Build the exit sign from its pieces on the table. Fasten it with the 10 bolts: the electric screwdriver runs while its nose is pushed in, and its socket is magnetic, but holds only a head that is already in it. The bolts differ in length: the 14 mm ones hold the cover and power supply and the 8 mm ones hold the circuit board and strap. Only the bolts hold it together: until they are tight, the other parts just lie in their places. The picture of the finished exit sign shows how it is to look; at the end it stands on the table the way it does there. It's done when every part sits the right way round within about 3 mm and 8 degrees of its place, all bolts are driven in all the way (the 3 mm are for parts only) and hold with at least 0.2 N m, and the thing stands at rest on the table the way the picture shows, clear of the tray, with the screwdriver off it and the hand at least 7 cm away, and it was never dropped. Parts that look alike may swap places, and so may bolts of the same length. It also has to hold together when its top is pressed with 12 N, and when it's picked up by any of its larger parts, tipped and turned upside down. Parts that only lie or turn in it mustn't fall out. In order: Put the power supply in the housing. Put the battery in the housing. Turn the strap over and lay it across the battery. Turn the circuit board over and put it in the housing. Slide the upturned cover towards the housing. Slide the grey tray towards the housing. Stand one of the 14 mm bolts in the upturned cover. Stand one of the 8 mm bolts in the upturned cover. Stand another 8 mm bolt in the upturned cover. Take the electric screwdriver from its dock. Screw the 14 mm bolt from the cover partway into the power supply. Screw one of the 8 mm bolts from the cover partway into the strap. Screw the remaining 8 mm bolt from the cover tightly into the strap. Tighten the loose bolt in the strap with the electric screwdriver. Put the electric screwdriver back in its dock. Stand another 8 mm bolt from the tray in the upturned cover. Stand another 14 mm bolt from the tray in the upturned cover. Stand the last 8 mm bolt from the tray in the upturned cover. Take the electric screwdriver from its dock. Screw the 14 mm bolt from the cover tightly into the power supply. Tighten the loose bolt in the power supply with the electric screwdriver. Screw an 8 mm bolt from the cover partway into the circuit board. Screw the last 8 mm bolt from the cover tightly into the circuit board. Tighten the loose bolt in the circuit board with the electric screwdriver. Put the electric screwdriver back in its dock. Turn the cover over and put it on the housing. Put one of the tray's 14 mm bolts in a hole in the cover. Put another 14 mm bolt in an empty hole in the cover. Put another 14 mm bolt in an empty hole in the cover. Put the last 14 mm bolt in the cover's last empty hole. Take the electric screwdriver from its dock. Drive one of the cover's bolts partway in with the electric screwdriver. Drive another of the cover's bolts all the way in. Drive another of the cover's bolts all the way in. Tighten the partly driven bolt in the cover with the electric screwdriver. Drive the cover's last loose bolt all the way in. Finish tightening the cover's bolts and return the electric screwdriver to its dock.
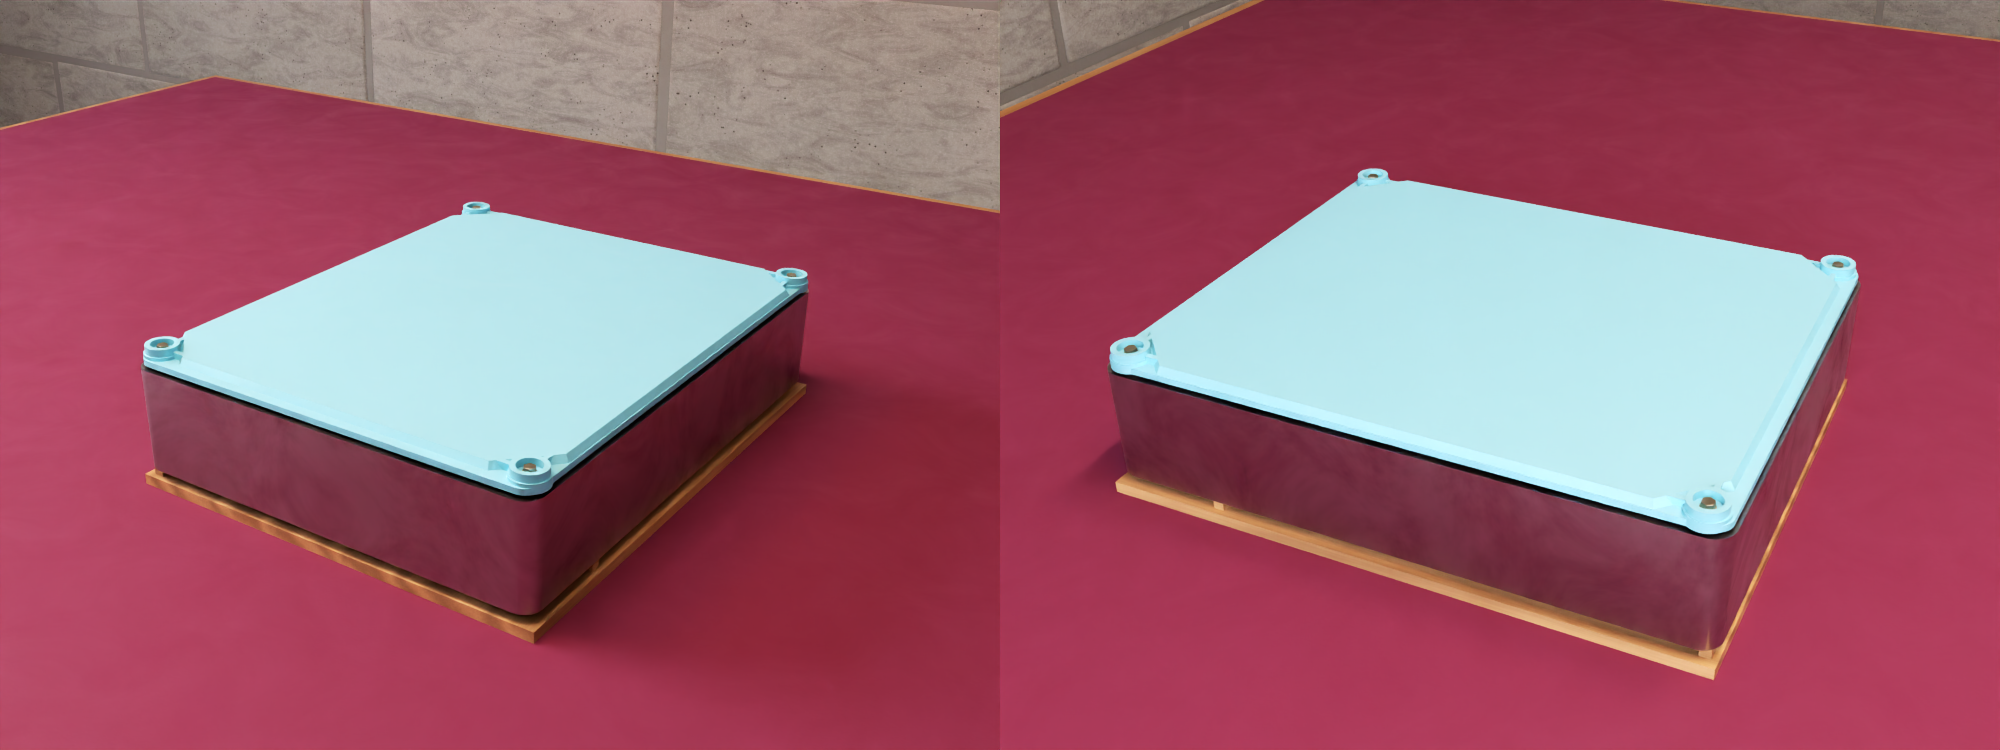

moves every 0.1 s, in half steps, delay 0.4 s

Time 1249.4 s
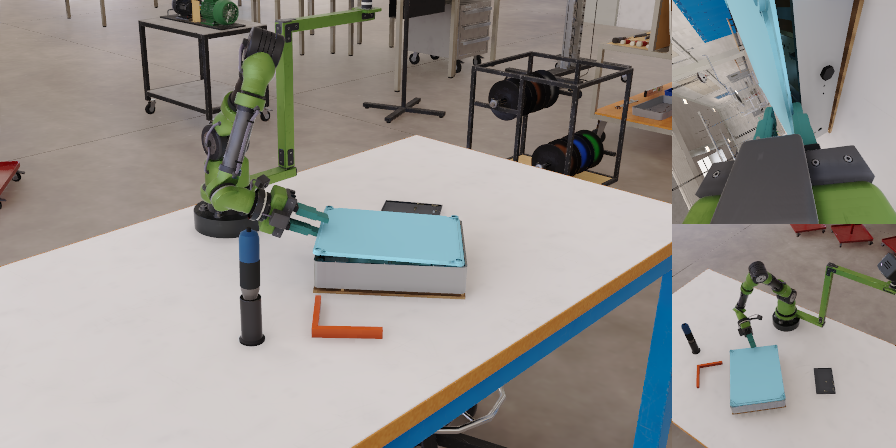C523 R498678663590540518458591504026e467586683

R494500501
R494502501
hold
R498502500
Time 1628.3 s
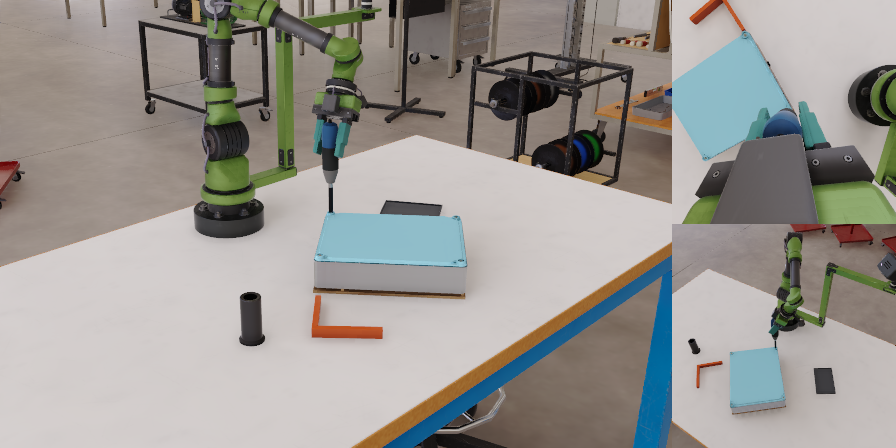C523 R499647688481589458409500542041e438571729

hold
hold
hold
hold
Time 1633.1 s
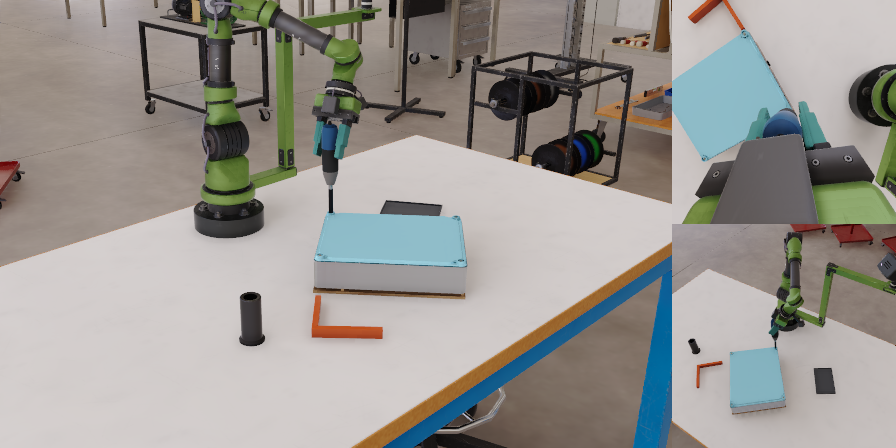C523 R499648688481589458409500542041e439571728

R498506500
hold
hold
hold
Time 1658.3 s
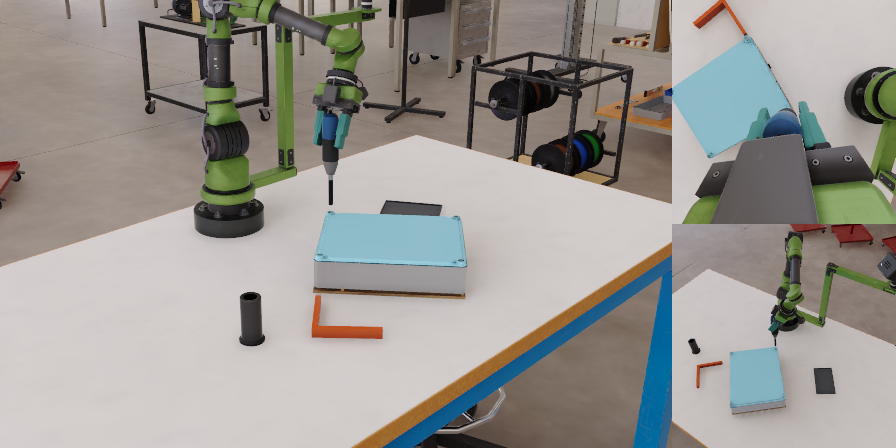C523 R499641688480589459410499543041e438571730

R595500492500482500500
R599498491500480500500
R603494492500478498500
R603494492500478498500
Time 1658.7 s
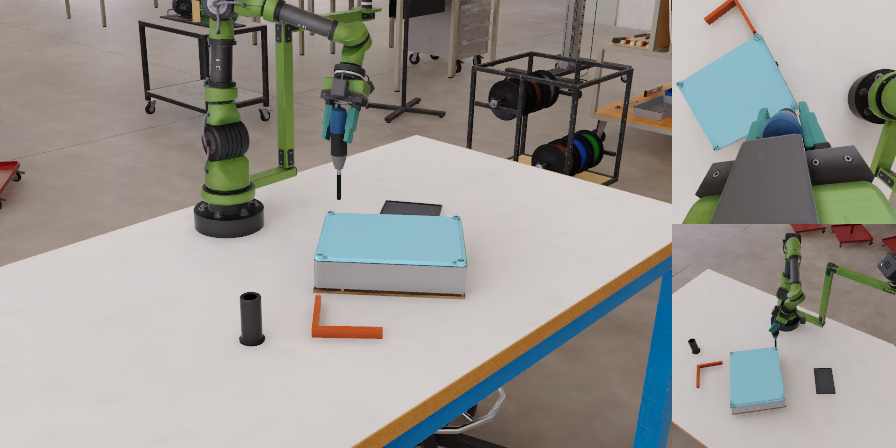C523 R508638687483589458407499536041e445571721

R601494490500478500500
R600496488500478500500
R602498488500478498500
R600496488500480498500
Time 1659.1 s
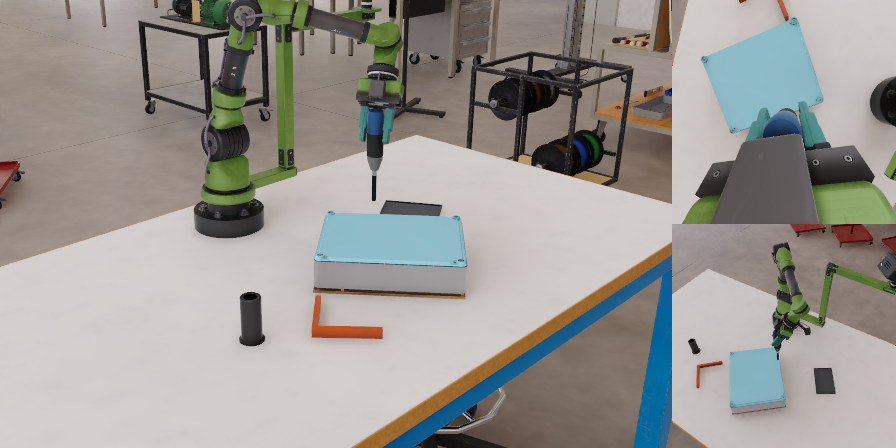C523 R530638685489589455402499522041e462575706

R599494491500480500500
R593498492500480500500
R580504491500482498500
R554510493500486498500
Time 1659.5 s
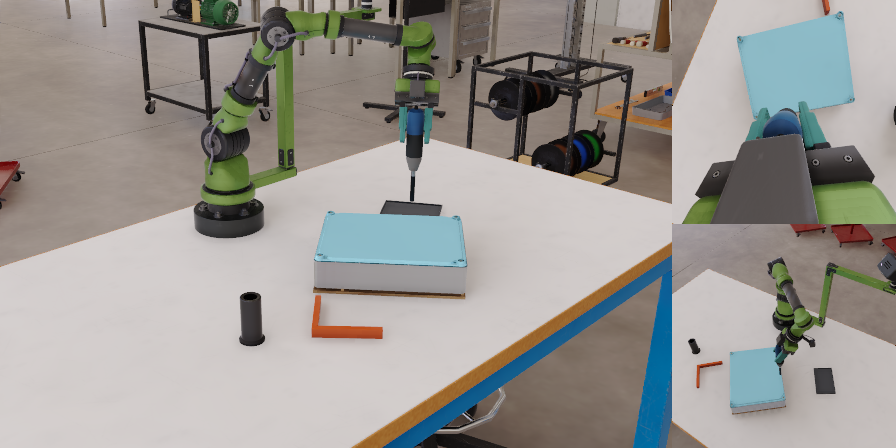C523 R552638683496589455400499507041e479584701

R526516498
R510512500
hold
hold
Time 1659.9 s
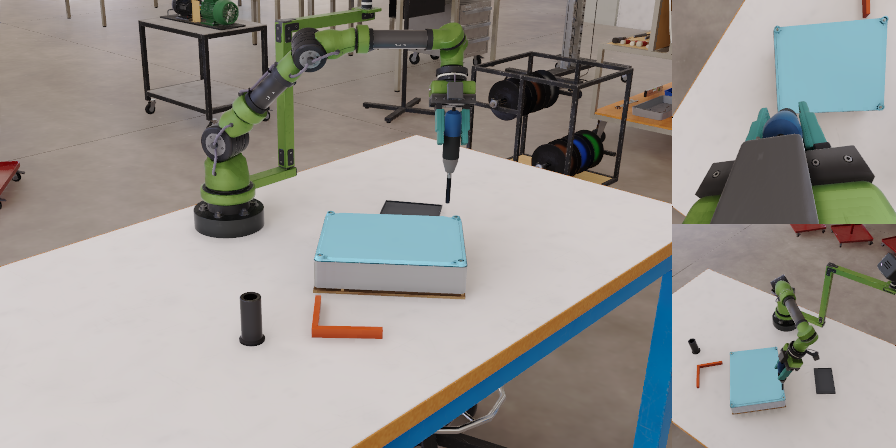C523 R570639681502589455400499494041e492594702

hold
hold
hold
hold
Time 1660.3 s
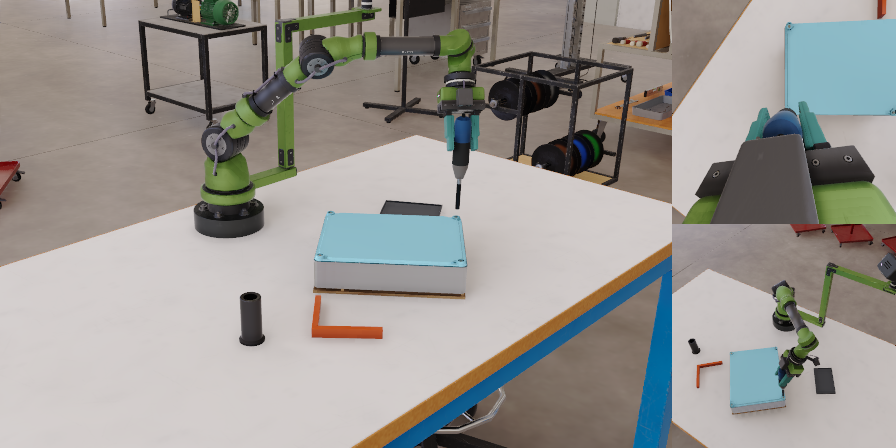C523 R572641681503589455400499492041e493595702

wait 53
R500500500
R499506502
R497514503
R499518502
R500516500e499504488
R498510500
hold
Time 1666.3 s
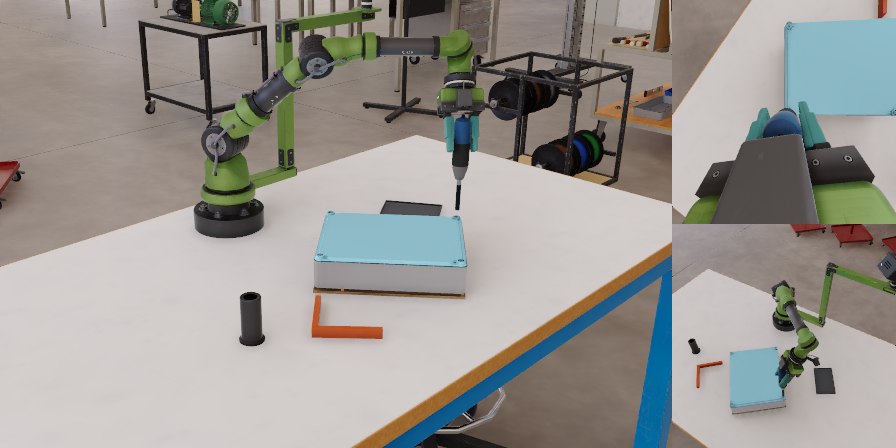C523 R572643681503589455400499492041e493595701

R500498502
hold
hold
hold
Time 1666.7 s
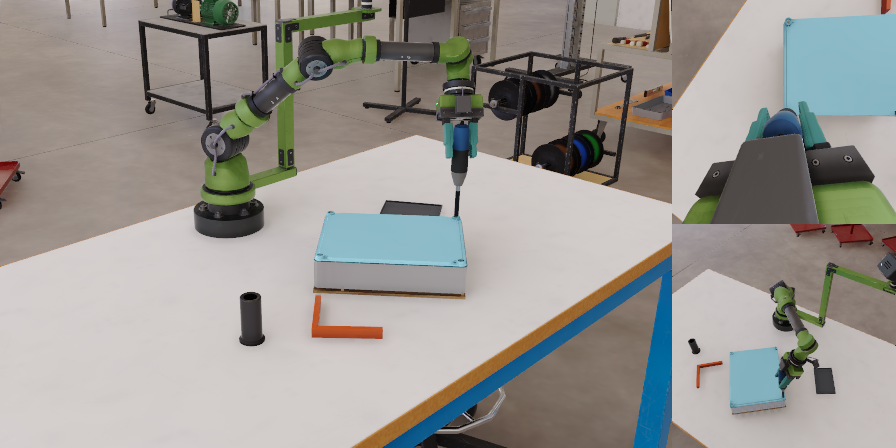C523 R572645681503589455400499492041e493596700

hold
R500502502
R500506502
R500508500
R500508500
R500510500
R498510500
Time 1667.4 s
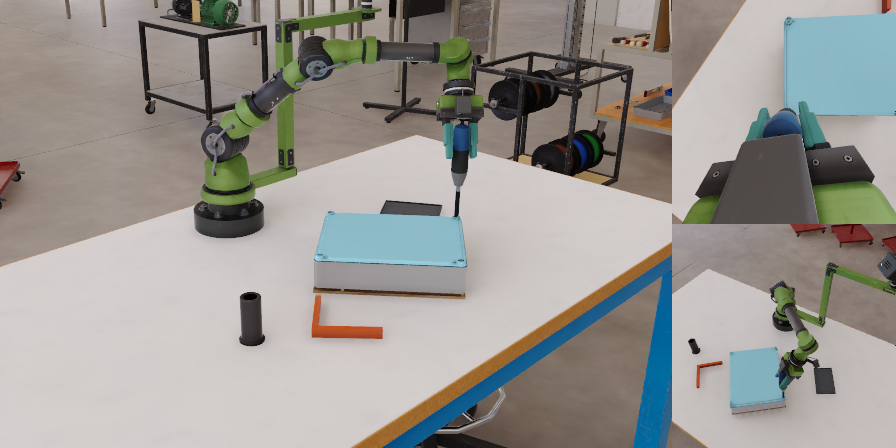C523 R572646681503589455400499492041e493596700

R498510500
R498512500
R500514502
R500514500
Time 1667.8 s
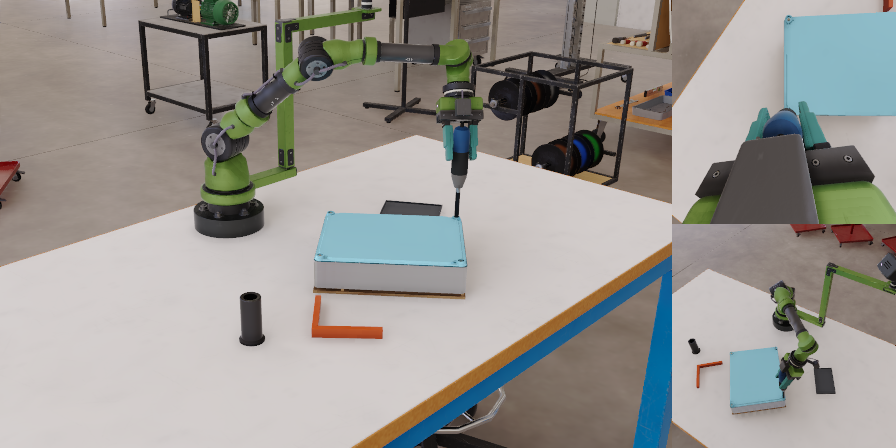C523 R572647681503589454400500492041e493596700

R498516500
R498516500
R498512500
hold
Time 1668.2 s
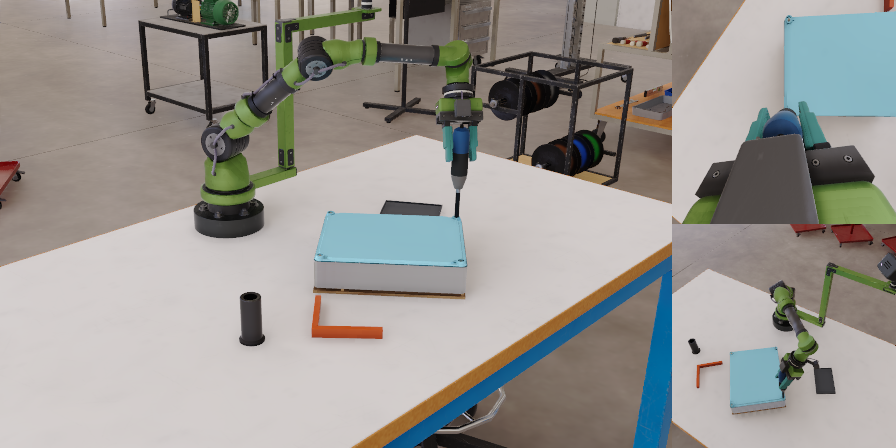C523 R572647681503589454400499492041e493596700

hold
hold
hold
hold
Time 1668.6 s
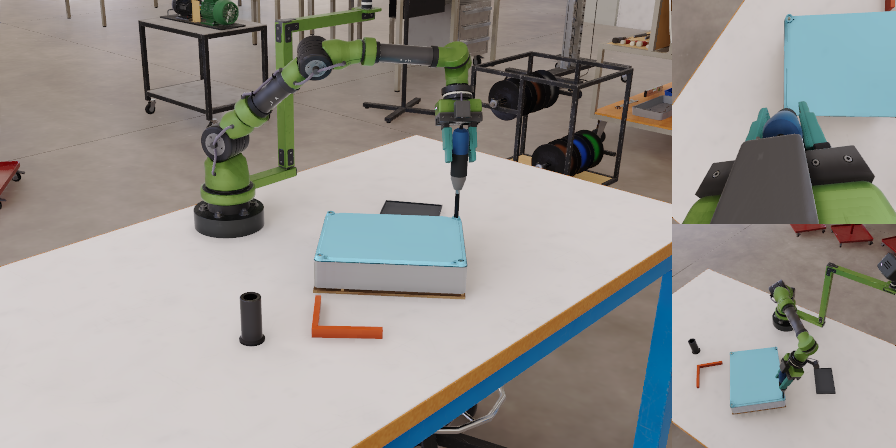C523 R572648681503589454400500492041e492596699

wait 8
R500506498
R501498498
R502492500
R502488500
R500480500
R500472500
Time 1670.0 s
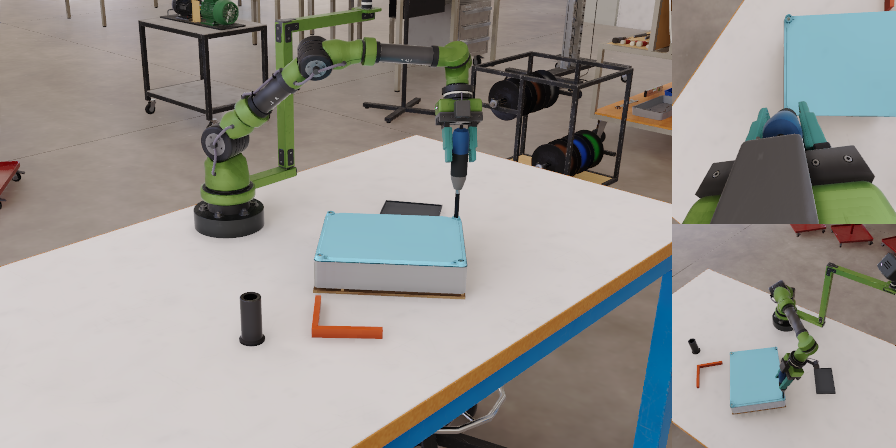C523 R572647681503589455400499492041e493596700

R500476500
R500482498
R500490498
hold
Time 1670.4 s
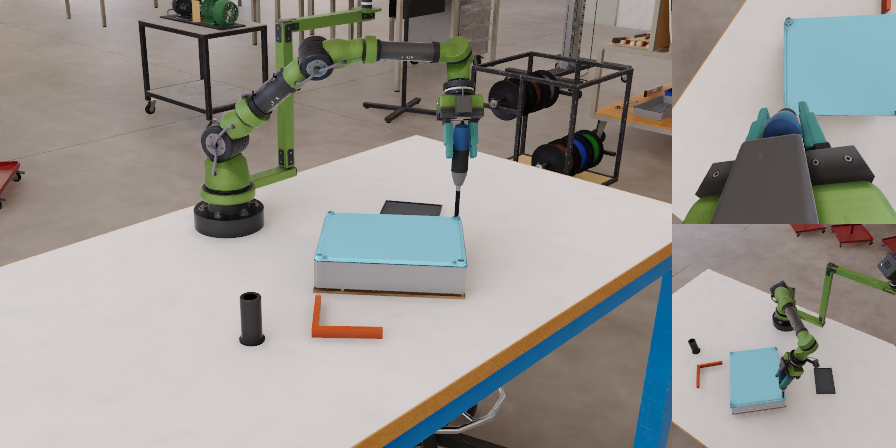C523 R572644681503589455400499492041e493596701

hold
hold
hold
hold
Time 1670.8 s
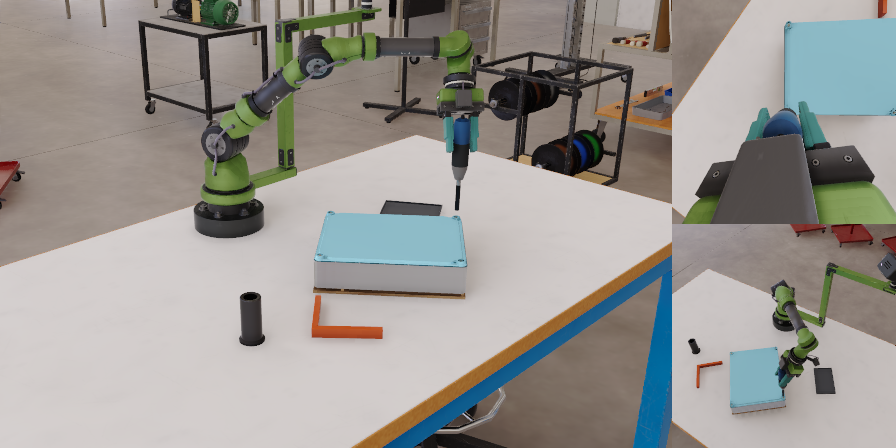C523 R572642681503589455400499492041e493595701

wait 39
R500494500
R498486492500496500500
R497478478500490500500
R497482451500476500500
R496492425500464500500
R498494406500458500500
R500492397500456500500
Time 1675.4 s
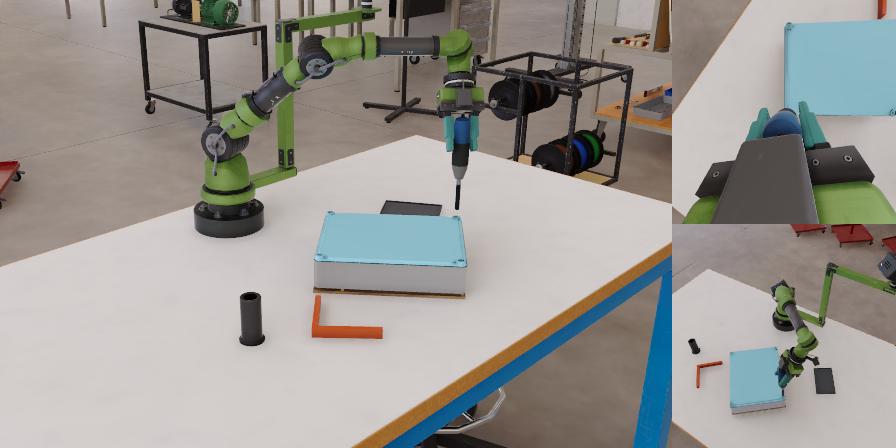C523 R572640680504589455401499490041e492594700

R499492393500454500500e465508439
R497494392500452500500
R495496394500454498500
R497500400498454499500
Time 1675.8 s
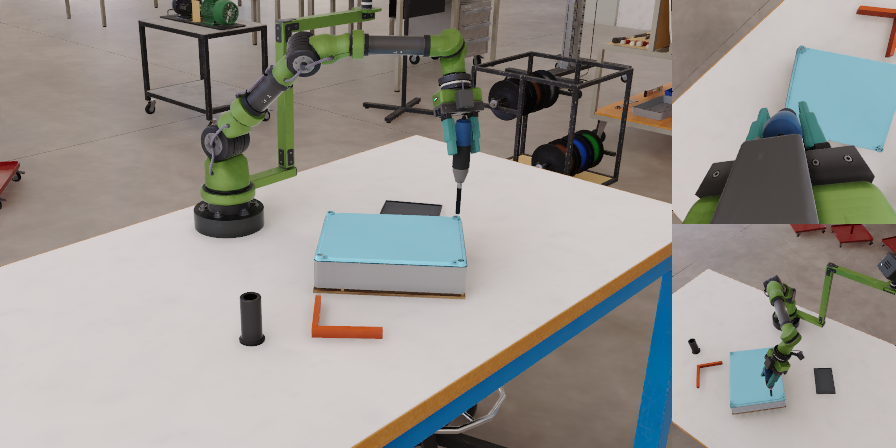C523 R571638663515589457407499464041e484592690

R496500406498458500500
R493502419500464500500
R496510450500476500500
R499518480
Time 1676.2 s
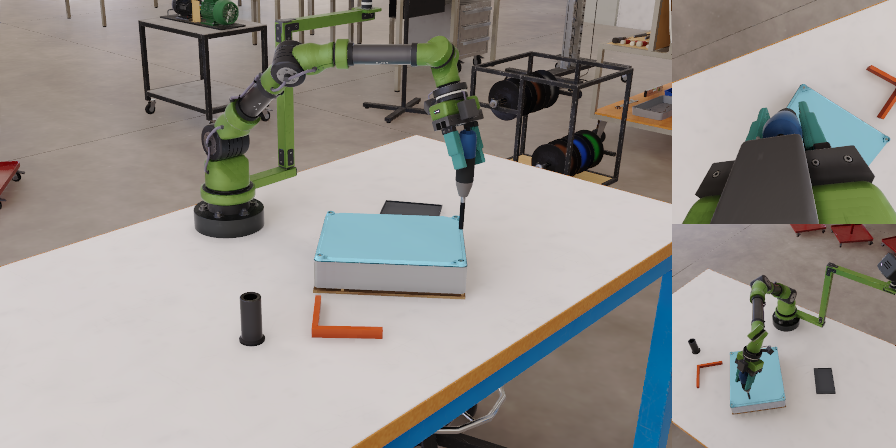C523 R571638639530589465425499434041e478597677

R501512496498496500500
R500504500
R500498502500500500500
R500498502
